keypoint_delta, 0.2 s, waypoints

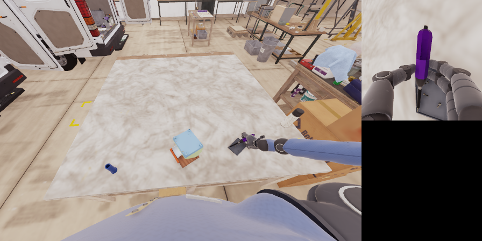R 533 894 503, 7 80 59, 48 50 -73, 24, tips 0 -23 176, 15 23 177, -15 22 178. Base. Head -4 51. Camera 952, 0 78 62, 100 1 0

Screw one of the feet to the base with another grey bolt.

R497501499507507489493492511t500528488i500476490m500476491 B500500500
